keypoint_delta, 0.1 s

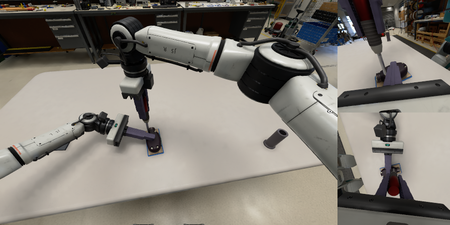R -92 353 329, 0 100 0, 18 0 98, 29. L -74 477 297, 95 31 -8, -9 0 -100, 0. Base. Head 0 47. Camera 535, 0 73 68, 100 0 0

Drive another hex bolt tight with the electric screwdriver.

R500506500505500530494500472 L500502500499501496499502505 B500500500
